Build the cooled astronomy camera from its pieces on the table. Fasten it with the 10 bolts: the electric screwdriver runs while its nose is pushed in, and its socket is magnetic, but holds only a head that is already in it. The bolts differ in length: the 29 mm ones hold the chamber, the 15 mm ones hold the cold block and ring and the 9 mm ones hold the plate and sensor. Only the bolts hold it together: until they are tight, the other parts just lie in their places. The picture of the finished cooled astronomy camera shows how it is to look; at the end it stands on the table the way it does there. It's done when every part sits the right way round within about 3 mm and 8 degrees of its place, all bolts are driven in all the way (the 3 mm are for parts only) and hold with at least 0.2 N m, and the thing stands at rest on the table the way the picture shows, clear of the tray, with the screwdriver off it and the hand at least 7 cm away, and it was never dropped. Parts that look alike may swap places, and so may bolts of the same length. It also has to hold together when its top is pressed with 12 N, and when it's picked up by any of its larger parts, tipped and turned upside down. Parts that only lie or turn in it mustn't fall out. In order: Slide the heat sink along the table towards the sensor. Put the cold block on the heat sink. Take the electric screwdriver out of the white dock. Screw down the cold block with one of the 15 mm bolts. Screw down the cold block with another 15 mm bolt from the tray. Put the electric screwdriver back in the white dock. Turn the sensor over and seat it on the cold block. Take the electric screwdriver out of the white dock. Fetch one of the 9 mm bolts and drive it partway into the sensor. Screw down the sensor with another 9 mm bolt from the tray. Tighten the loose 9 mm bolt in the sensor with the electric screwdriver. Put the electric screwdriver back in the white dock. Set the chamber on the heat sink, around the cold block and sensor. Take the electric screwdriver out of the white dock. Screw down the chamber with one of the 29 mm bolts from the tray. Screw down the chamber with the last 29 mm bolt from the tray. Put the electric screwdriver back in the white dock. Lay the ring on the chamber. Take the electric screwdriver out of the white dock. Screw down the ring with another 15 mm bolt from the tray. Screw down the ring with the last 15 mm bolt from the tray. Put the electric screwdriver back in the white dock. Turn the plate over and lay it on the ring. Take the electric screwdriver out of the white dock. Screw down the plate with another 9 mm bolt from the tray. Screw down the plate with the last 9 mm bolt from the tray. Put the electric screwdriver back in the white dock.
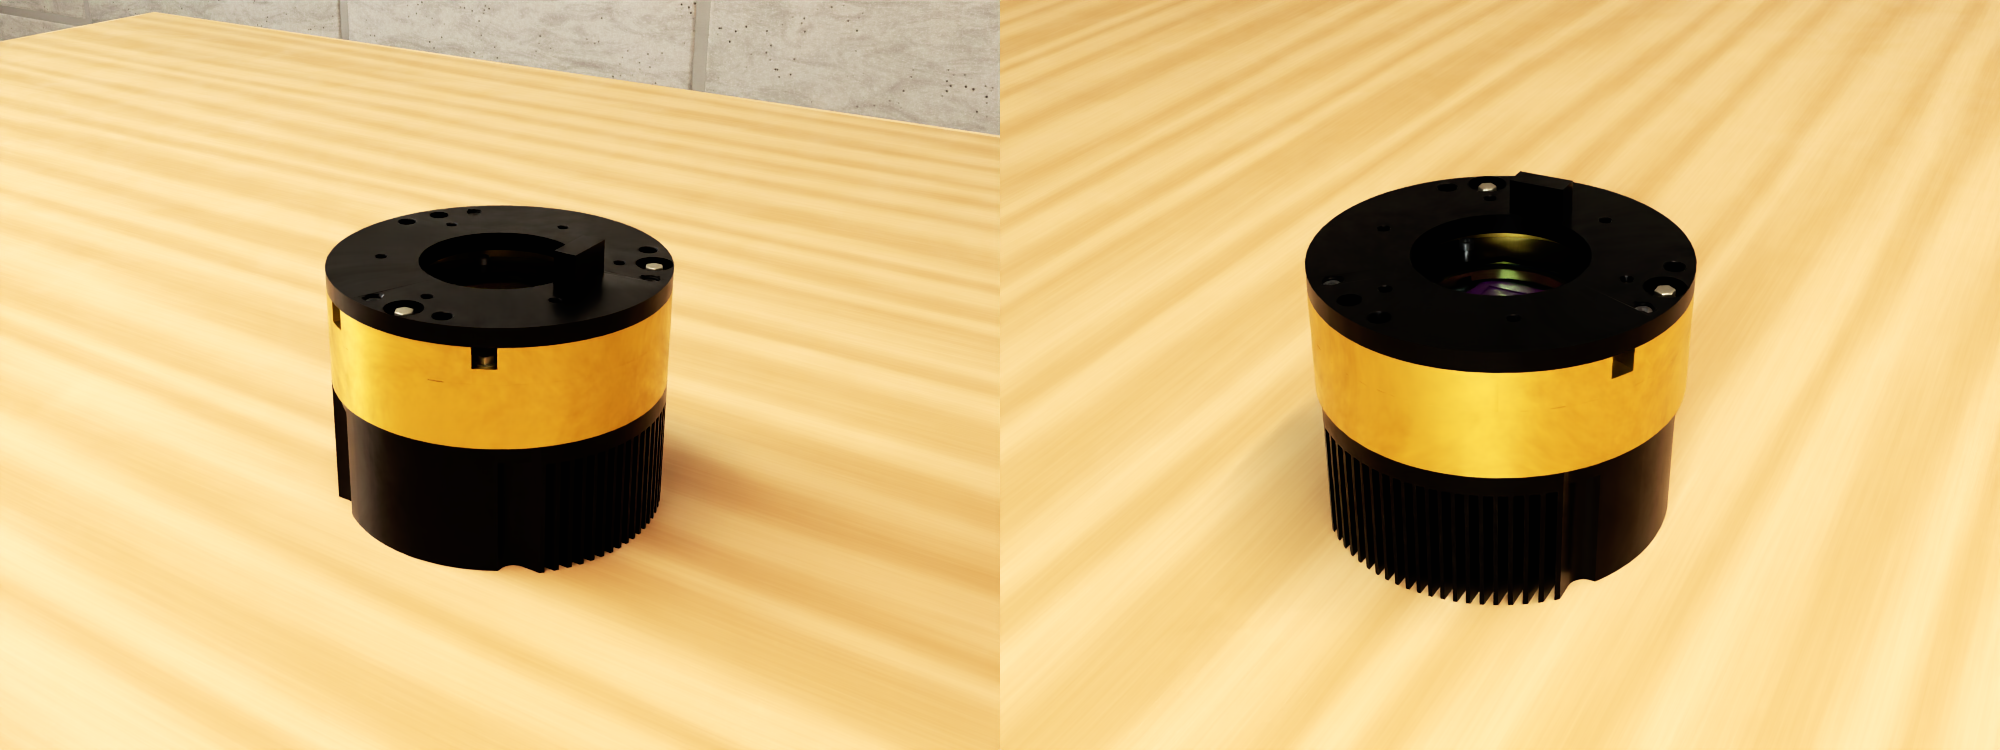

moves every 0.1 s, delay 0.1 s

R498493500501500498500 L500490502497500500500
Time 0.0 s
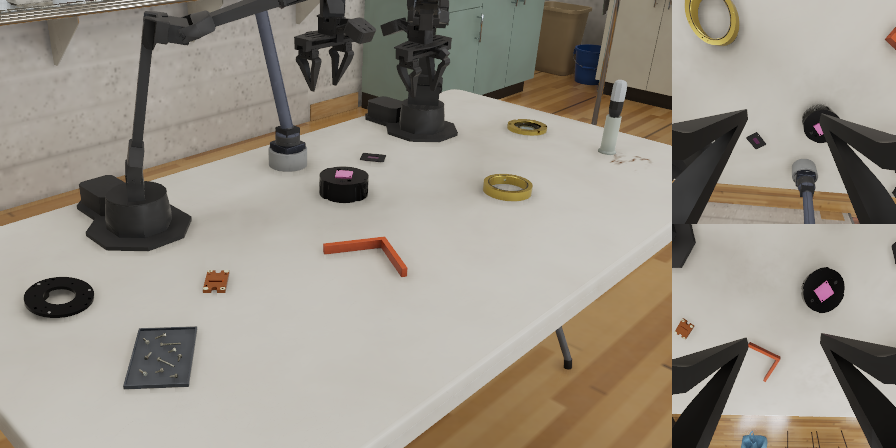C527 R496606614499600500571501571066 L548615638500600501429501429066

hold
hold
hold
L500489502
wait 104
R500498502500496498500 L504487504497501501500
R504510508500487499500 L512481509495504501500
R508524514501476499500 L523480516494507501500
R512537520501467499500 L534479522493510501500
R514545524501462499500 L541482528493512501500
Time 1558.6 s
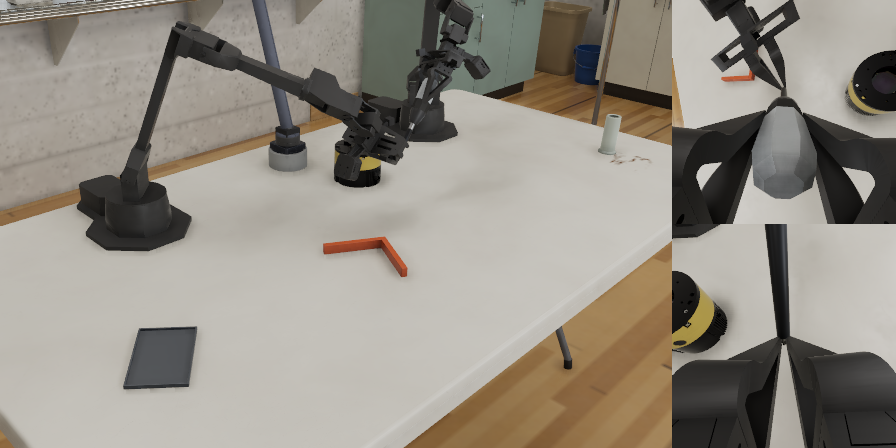C527 R535648617548573549569504428009 L548618632461581455469535589033

hold
hold
hold
hold
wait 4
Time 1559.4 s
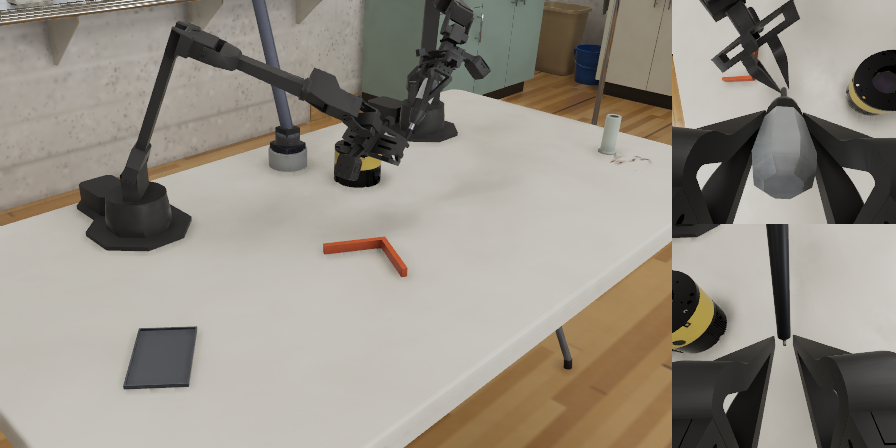C527 R536648617548572549569503428017 L548618632462581455470535589033

hold
hold
L499487500
hold
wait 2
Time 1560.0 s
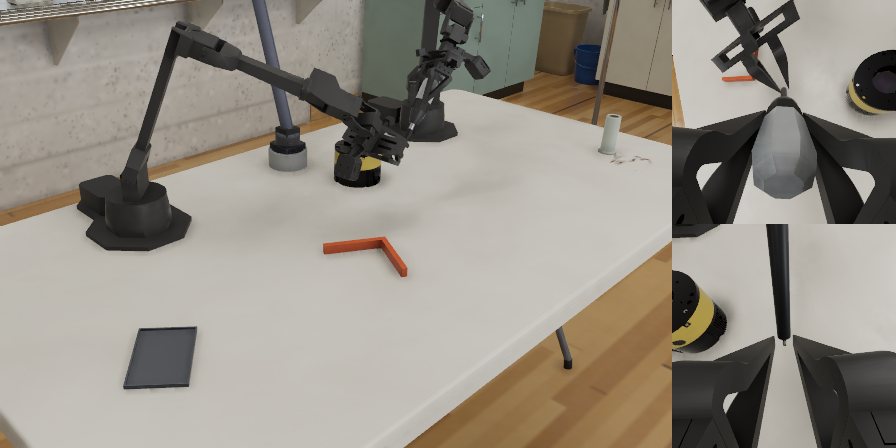C527 R536648617548572549569503428017 L548618632462581455470535589033

hold
hold
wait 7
L499487500
hold
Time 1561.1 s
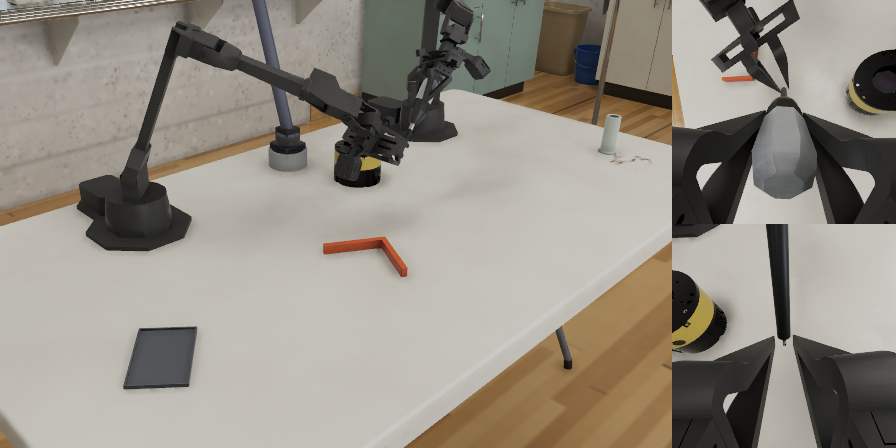C527 R536648617548572549569503428017 L548618632462581455470535589033

hold
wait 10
R502489499 L499487500
R498481496500499496500 L499490500497500501500
R493471491499498495500 L499492501498500501500
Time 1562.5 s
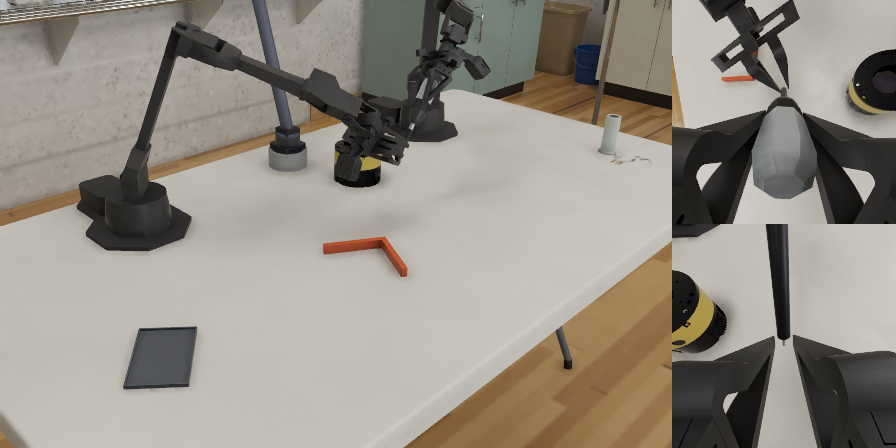C527 R536648617548573549569503428017 L548618632462581455470535589033

R486464486496495494500 L497490500498502500500
R479457482492490492500 L492487501497505498500
R473459478486482489500 L481485502498511495500
R467465475479474487500 L468483504498518491500
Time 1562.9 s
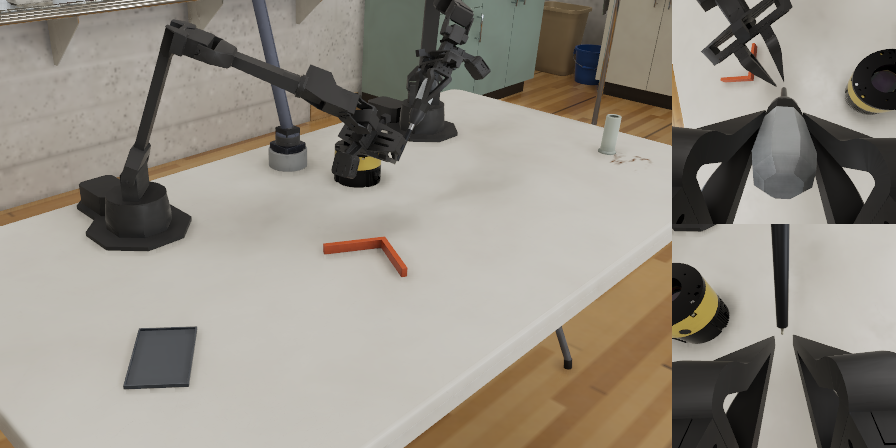C527 R532645614547574549573500431017 L548618632461581456471535589033

R461471471473466486500 L454484510499527487500
R456474468469459485500 L444485517500534484500
R453476465468456486500 L438484524501539481500
R452478464469455488500 L436482528502542479500
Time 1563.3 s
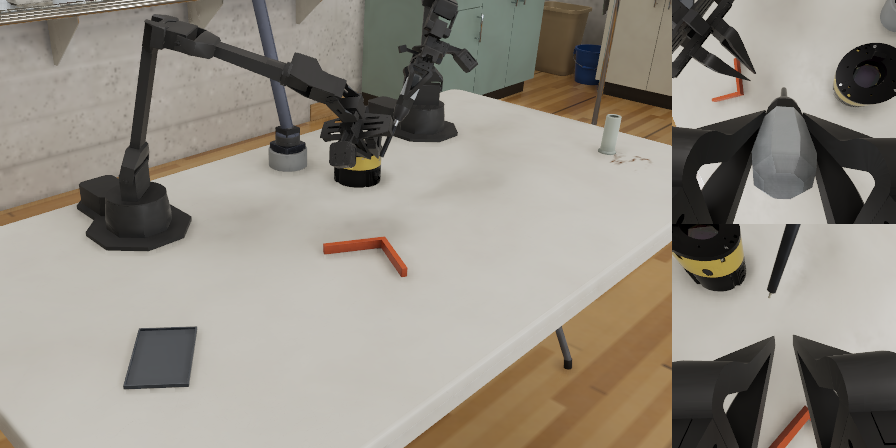C527 R522641606539581544590477463017 L537617635462586466498535593033

R452479462470455490500 L435480534502544477500
R452480460471454492500 L436479538502546475500
R448480458471452495500 L442479542501544476500
R445479456471451497500 L450479542501541477500
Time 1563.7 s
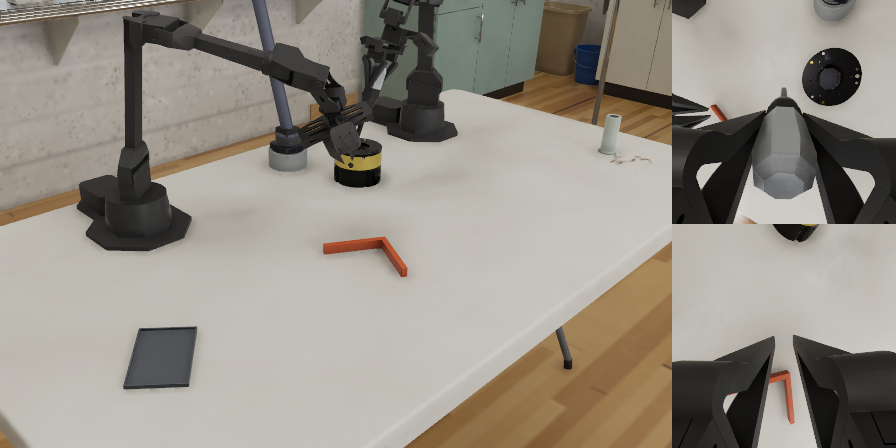C527 R507639595527591533591465522017 L518614644474596487549525584033

R443479457473451500500 L461483537500533482500
R445479458476454502500 L471489530500524486500
R448480461479458504500 L483491522498515492500
R454481465483463505500 L492492515496508497500
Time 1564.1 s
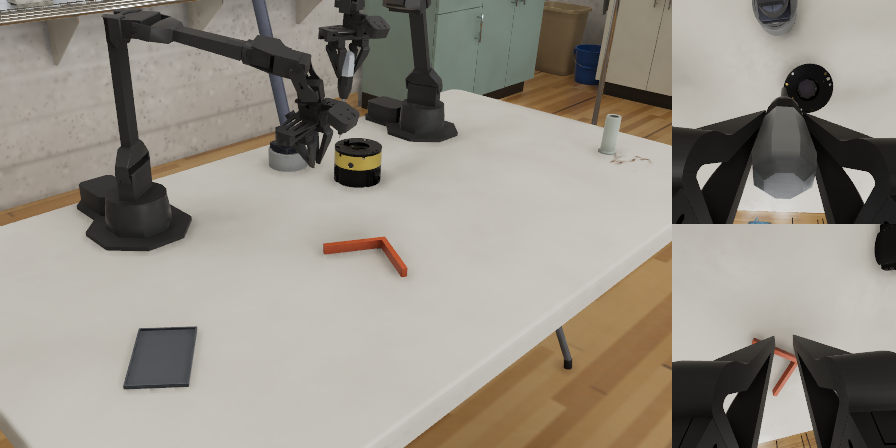C527 R491636582513598516563480575017 L504611656493600497581508558033

R463483473487472504500 L498493510495504500500
R473485482491482503500 L501492507495502502500
R483488489
R490490495497496499500
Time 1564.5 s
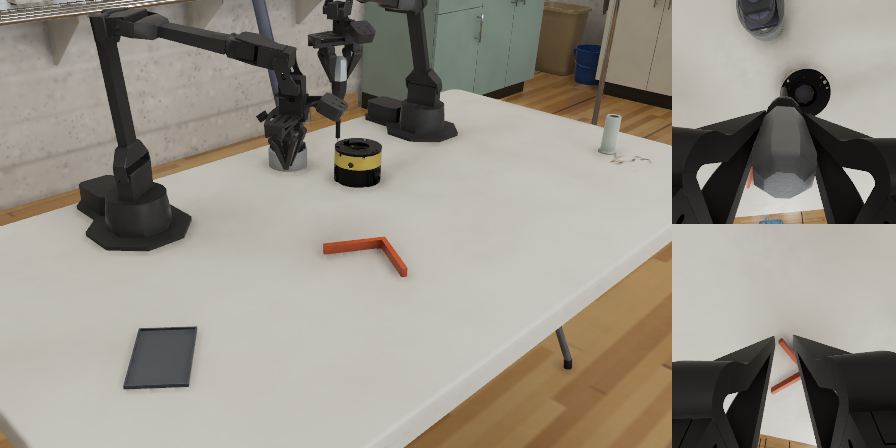C527 R479633572502600504533496594017 L501616659498600498585503552033

hold
R496491499
hold
hold
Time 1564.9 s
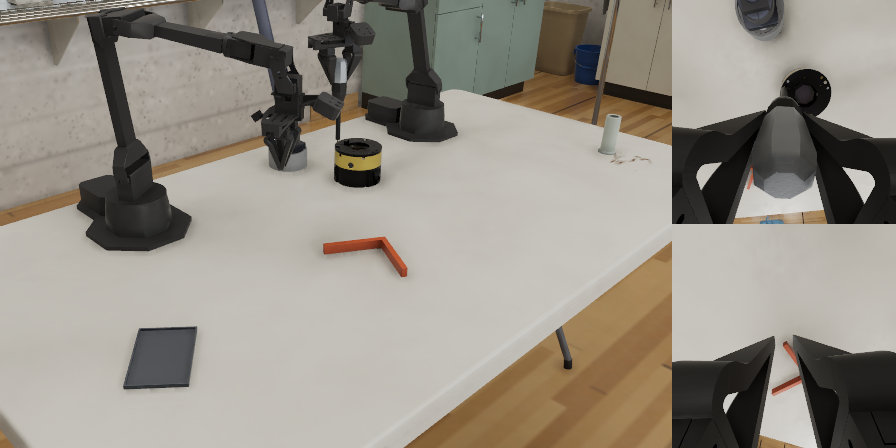C527 R477633571501600502530498595017 L501616659498600498585503552033

hold
hold
hold
hold
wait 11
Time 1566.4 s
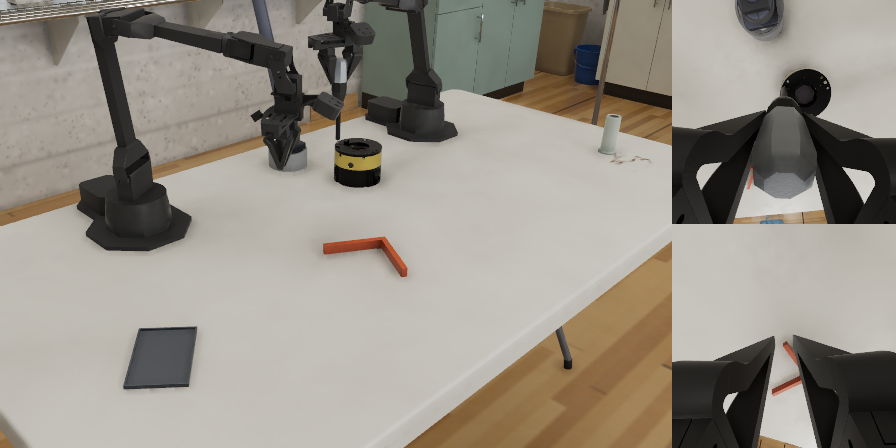C527 R477633571501600502530498595017 L501616659498600498585503552033

hold
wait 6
L502478505
L502479505
L502480505
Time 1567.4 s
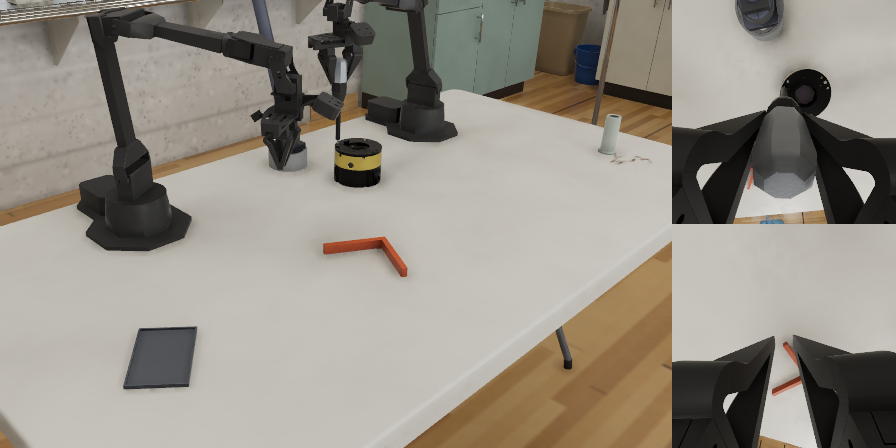C527 R477633571501600502530498595017 L501616659498600498585503552033

L502481506
L502481506
L502481506
L502481506
